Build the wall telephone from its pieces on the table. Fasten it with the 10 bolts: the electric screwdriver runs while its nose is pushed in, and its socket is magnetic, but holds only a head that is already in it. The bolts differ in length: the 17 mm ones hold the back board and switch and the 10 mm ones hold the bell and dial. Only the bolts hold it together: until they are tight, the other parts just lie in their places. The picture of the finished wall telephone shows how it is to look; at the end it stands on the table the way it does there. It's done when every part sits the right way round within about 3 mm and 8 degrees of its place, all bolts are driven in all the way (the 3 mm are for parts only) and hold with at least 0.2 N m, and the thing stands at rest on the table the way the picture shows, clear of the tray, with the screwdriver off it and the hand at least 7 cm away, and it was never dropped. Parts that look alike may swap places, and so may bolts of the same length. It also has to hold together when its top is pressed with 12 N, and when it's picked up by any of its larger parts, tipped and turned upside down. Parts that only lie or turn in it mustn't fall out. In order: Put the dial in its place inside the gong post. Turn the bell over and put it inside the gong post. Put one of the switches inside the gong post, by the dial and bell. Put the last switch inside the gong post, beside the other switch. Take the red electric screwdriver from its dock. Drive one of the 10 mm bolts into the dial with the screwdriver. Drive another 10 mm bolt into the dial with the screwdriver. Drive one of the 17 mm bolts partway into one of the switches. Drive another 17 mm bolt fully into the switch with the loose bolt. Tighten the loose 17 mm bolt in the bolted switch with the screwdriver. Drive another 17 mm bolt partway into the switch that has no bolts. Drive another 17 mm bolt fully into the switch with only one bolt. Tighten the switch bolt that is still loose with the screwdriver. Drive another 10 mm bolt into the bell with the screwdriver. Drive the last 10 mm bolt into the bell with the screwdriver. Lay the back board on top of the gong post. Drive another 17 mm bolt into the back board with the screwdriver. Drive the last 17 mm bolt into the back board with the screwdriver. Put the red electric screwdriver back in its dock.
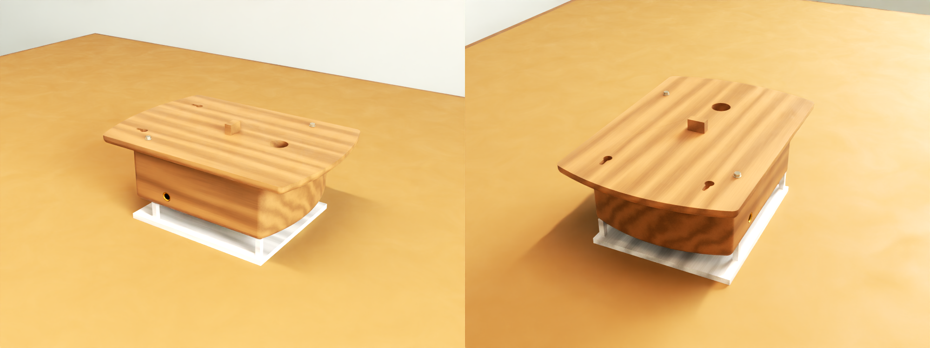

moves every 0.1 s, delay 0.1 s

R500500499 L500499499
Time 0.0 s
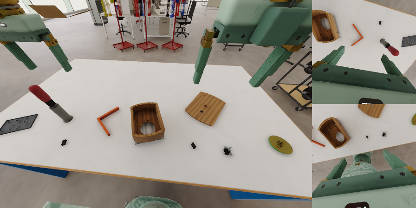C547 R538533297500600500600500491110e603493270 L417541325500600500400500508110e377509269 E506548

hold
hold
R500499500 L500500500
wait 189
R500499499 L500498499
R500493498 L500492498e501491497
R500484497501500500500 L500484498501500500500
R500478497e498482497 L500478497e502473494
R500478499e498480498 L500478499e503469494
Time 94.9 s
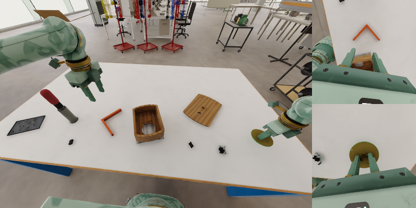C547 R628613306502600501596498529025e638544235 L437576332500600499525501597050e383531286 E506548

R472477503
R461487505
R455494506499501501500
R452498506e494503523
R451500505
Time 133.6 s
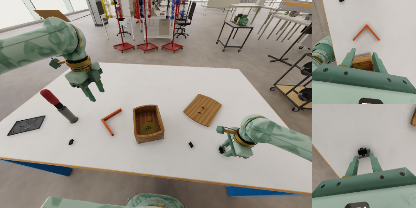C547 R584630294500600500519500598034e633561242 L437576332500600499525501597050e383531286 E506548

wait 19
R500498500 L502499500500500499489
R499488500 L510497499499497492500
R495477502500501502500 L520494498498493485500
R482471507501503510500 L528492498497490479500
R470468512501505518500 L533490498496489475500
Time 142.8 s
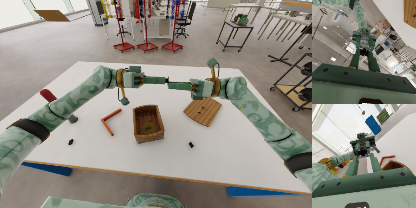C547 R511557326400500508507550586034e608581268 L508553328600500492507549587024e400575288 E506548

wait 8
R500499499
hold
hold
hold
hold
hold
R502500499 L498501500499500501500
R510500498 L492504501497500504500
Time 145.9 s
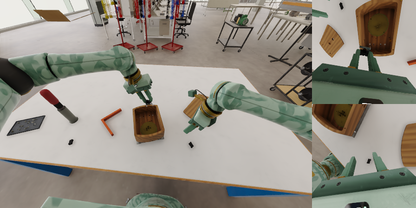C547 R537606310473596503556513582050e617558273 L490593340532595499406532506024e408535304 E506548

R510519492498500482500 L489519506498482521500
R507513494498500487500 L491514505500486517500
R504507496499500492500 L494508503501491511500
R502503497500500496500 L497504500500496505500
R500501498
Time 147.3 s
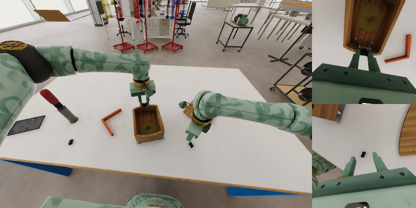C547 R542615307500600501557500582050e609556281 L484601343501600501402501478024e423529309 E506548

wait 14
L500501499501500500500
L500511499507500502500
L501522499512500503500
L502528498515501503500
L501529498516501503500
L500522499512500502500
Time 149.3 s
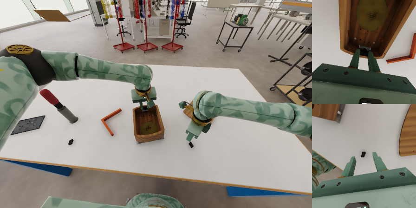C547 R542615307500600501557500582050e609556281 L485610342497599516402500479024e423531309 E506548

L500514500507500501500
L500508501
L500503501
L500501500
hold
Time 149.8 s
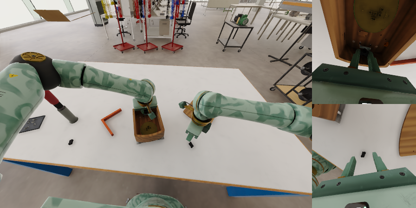C547 R542615307500600501557500582050e609556281 L485617343495596528402501479024e425535310 E506548

hold
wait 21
L500500499
L500501499
hold
L500501500
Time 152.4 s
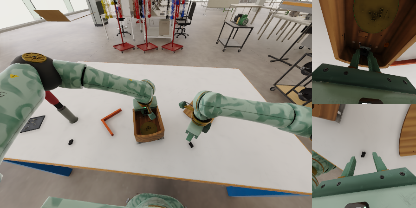C547 R542615307500600501557500582050e609556281 L485618343495596528402501479024e425535310 E506548

hold
hold
L500500500501500500500
L500501500
hold
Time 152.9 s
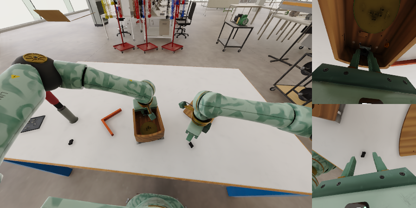C547 R542615307500600501557500582050e609556281 L485618343495596529402501479024e425536310 E506548

L500500500
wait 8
L500500499
hold
L500500498
hold
L501500499
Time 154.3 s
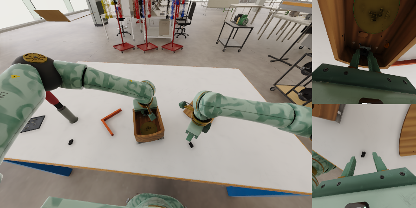C547 R542615307500600501557500582050e609556281 L485618342495596529402501479024e425536310 E506548

L501500499
L500500498
L500501498
hold
hold
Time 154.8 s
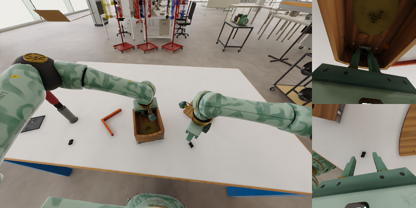C547 R542615307500600501557500582050e609556281 L485619342495596529402501479024e425536310 E506548

L500500499497500499500
L500500500494500499500
L500501501492501499500
L500501501492501498500
L501500500495500498500
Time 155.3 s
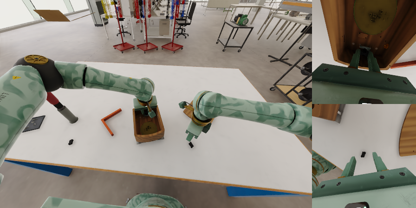C547 R542615307500600501557500582050e609556281 L485619342496598519402500479024e425537310 E506548

hold
hold
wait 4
L500500500498500500500
L500501500495500499500
L500503501493500498500
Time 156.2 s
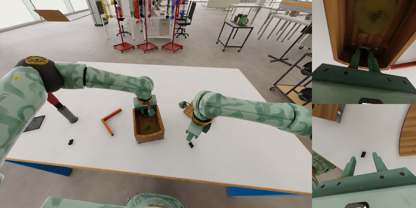C547 R542615307500600501557500582050e610556281 L485619343497599516402500479024e425537310 E506548

L501503501493500498500
L501503500495500499500
L501503500
hold
L501501499
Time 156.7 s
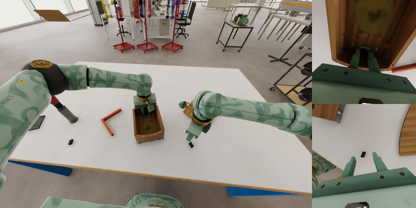C547 R542615307500600501557500582050e610556281 L485621343499600505402500479024e426540310 E506548

L501501499
L500501499
hold
L500501499
L499501499
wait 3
L498501499
hold
hold
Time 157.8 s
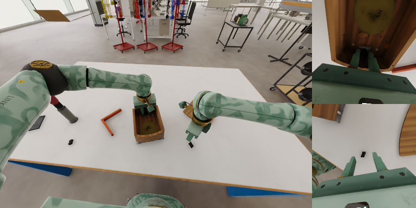C547 R542615307500600501557500582050e609556281 L485621343500600506402501479024e425540310 E506548

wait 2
L499502499499500500500
hold
L500503500498500500500
hold
L500501500498500499500
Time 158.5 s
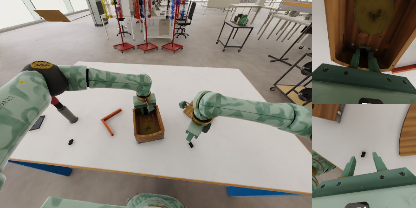C547 R542615307500600501557500582050e609556281 L485622343500600504402501479024e426541310 E506548

hold
hold
hold
hold
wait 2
L500500500500500500514
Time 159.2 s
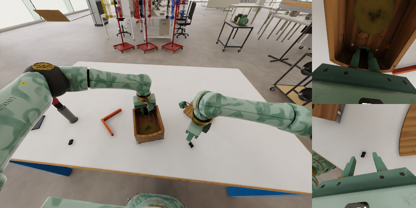C547 R542615307500600501557500582050e609556281 L485622343501600502402501479024e426541310 E506548

L500500500500500500509
hold
hold
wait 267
R501504498500506500478
R504512494500516500500
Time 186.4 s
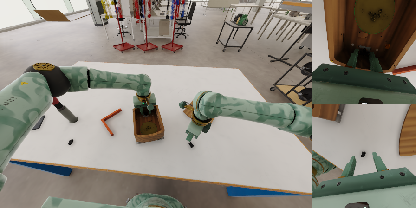C547 R542615307500600501557500582050e609556281 L485622344501600502402501479033e426542310 E506548

R506518491500524500500
R507520489500529500500
R506519490500527500500
R505515492500521500500
R503509494500514500500
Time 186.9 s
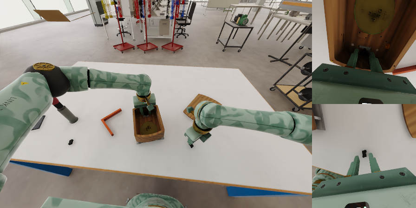C547 R545624303500600500586500551028e612559278 L485622344501600502402501479033e426542310 E506548

R501504497500507500500
R500502499500503500500
hold
hold
hold
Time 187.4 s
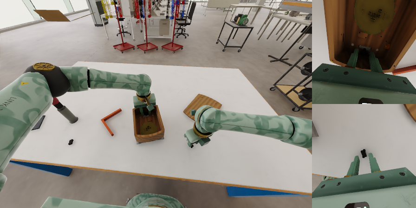C547 R546627301500600500593500538028e613561277 L485622344501600502402501479033e426542310 E506548

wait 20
R500503499
R500510499500501500500
R500513499
R500511500
R500507500
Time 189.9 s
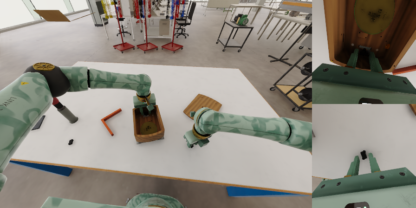C547 R546630301501600500593500537028e612563276 L485622344501600502402501479033e426542310 E506548

R500504500
hold
hold
R500500499500500501497
hold
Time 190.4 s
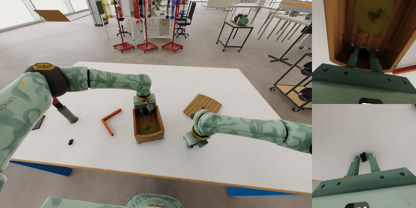C547 R546633301500600500593500537028e612564276 L485622344501600502402501479033e426542310 E506548

R500499499500500500497
hold
R500500500500500500497
R500500500
R500499500501500500497
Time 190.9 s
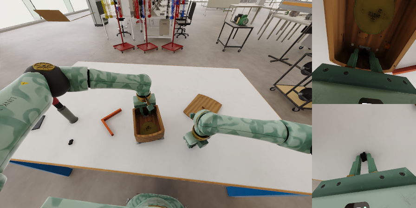C547 R546633301500600500593500537019e612564275 L485622344501600502402501479033e426542310 E506548

hold
R500500499500500500497
hold
R500500499500500500497
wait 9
R500497499 L499496499
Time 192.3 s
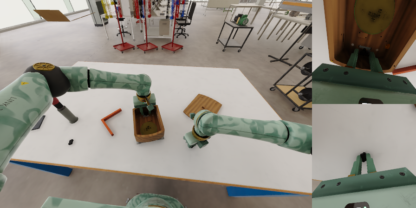C547 R546633301500600501593500537015e612564275 L485622344501600502402501479033e426542310 E506548

R500489499 L499487499
R500479500 L500476499
R500469501 L500464500
R500463500 L500457500
R500462500 L499455500
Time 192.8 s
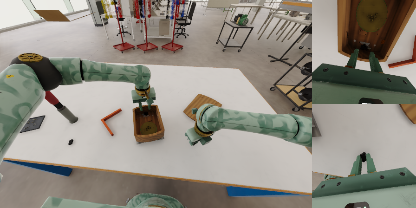C547 R546622301500600501593500537015e613559276 L485610344501600502402501479033e424536310 E506548

R500464500 L499458500
R499470500 L500464500
R500476500 L500471499
R500481499 L500478499
R500486499 L500484500
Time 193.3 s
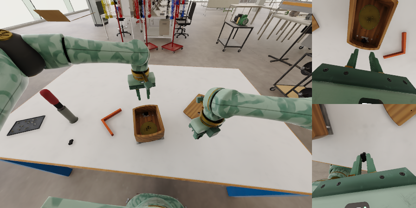C547 R546605301500600501593500537015e615546279 L484589344501600502402501479033e422522308 E506548

R500492500 L501492500
L500497499
L500499499
hold
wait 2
B500501500
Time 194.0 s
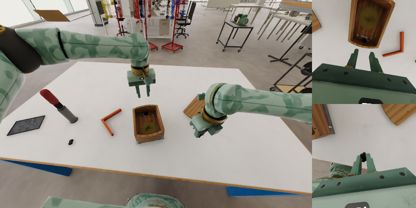C547 R546603301500600501593500537015e615545279 L485587343501600502402501479033e422521307 E506548

B500505500
B500511500
B500519500
B500526500
B500532500
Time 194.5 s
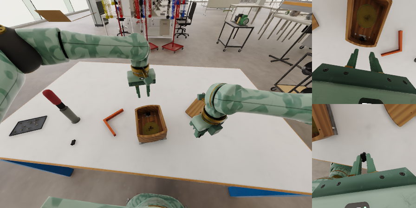C547 R546603301500600501593500537015e614545279 L484587343500600502402501479033e422521308 E505548

B500539500
B500545499
B499549499
B499554500
B500558500
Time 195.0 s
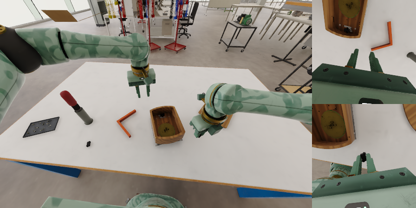C547 R546603301500600501593500537015e615545279 L485587343501600502402501479033e422521307 E505548

B500561499
B500563499
B500565499
B500565500
B499564500
